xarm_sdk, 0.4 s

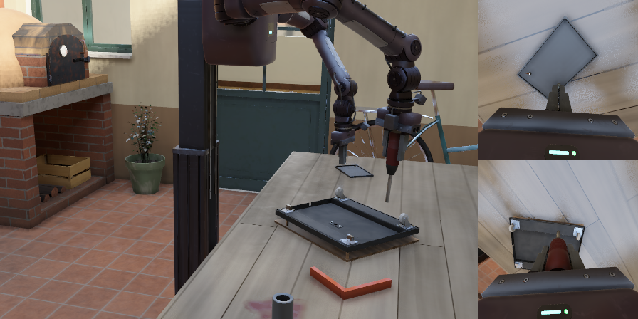R 528 -193 986, -5 5 -100, 85 -52 -6, 35. L 344 401 797, 4 -1 -100, -38 -92 0, 2. Base. Camera 518 -1747 1367, -26 93 -26, 96 27 1
right.set_servo_cartesian([527.6, -193.3, 986.4, -176.4, -0.8, 58.3])
right.set_gripper_position(274)
left.set_servo_cartesian([343.6, 400.7, 796.9, -179.9, -2.3, -22.4])
left.set_gripper_position(12)
base.move(0.0, 0.0, 0.0)

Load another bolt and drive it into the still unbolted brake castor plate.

right.set_servo_cartesian([494.3, -123.9, 985.3, -167.1, -2.2, 58.0])
right.set_gripper_position(3)
left.set_servo_cartesian([347.3, 314.8, 806.0, -181.7, -14.7, -26.5])
left.set_gripper_position(1)
base.move(0.0, -0.1, 0.0)
